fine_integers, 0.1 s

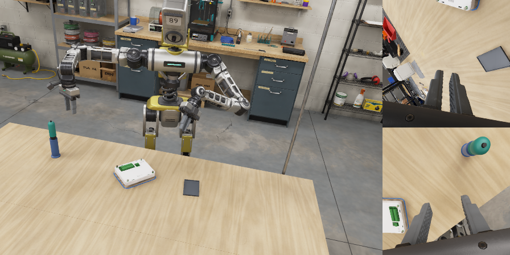R 354 -508 290, 6 1 -100, -72 -69 -5, 46. L 452 45 267, 68 -36 -64, -21 74 -64, 11. Base. Camera 1791 -87 1036, -86 11 -49, 8 99 9
35423,-50786,28966,-28622,12210,-824,4594,45249,4518,26726,-5810,23136,-7550,1143,0,0,0

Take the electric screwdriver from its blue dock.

35014,-55603,27268,-27557,14718,-446,5094,44427,7133,27922,-9882,23129,-8092,1143,-1,4,1
